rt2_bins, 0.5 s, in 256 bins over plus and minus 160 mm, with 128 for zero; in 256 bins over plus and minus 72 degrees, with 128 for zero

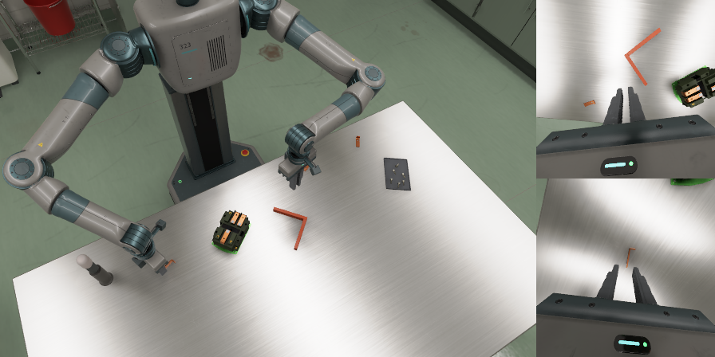R 553 -421 39, -1 1 -100, 93 36 0, 32. L 545 114 151, 0 0 -100, 25 -97 0, 13. Base. Camera 1089 -296 1293, -46 25 -85, 48 88 0

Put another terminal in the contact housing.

0 129 129 122 127 128 128 197 128 128 128 128 128 128 230 128 128 128
